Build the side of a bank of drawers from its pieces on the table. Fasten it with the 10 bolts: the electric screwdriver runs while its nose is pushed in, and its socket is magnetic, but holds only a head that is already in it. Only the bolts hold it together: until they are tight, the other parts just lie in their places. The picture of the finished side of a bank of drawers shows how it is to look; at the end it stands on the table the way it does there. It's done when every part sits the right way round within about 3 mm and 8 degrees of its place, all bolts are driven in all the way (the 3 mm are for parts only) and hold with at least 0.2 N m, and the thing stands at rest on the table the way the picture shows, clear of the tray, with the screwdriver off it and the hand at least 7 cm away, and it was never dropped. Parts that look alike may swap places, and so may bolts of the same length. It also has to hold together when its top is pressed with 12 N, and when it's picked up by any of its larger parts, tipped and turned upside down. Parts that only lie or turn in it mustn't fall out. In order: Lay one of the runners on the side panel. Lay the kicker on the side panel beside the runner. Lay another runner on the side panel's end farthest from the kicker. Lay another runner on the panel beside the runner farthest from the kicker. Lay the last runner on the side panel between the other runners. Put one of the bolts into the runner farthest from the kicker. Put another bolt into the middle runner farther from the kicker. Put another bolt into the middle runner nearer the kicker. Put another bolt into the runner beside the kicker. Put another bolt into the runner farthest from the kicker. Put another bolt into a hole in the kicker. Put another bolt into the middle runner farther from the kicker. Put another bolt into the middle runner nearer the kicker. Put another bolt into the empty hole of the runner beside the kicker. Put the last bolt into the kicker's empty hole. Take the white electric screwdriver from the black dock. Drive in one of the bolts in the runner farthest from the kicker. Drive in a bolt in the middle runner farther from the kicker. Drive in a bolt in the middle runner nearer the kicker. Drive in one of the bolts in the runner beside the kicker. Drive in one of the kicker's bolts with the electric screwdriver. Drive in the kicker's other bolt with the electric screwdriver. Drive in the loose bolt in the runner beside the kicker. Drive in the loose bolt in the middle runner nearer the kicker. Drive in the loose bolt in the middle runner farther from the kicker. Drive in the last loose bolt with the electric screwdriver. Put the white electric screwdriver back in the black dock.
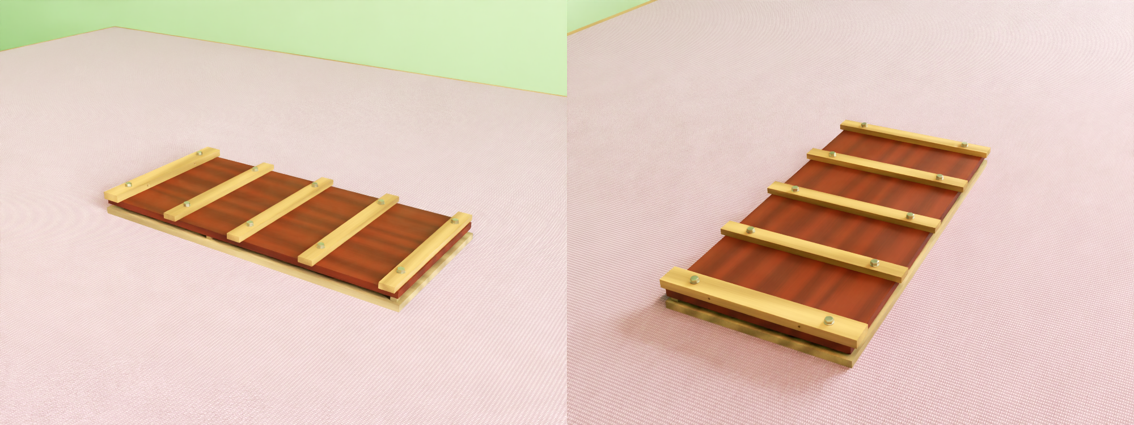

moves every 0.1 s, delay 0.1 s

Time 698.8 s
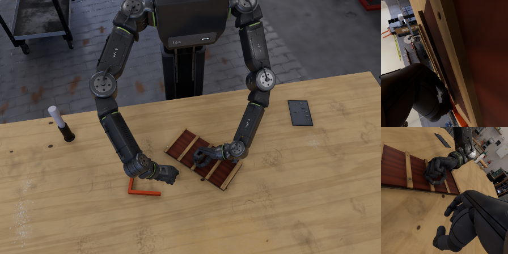C557 R476784372501600500598499519012t514522590i514556592m505536562r492534555l482533550e422711425 L503797394430546445559493420000t515467590i516456592m505464559r491466552l482466547e569738459

Li500502499
hold
hold
hold
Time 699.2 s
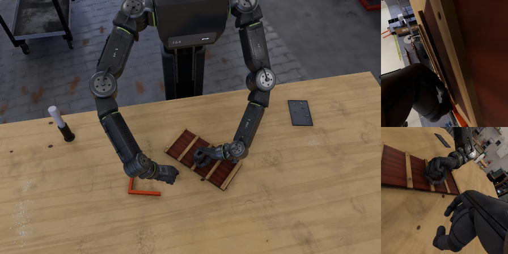C557 R476784372501600500598499519012t514522590i514556592m505536562r492534555l482533550e422711425 L503797394430546445559493420000t515468590i516457592m505464559r491466552l482466547e569738459

hold
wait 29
Lt500499500
hold
hold
